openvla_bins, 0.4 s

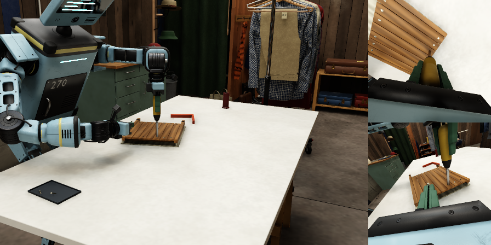R -230 10 1534, 42 -10 90, 91 14 -40, 2. L -121 -63 1583, -2 96 29, 23 28 -93, 34. Base. Camera 1328, 2 -96 -29

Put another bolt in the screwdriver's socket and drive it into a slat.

128 128 128 128 128 128 1 128 118 125 128 115 123 57 128 128 128
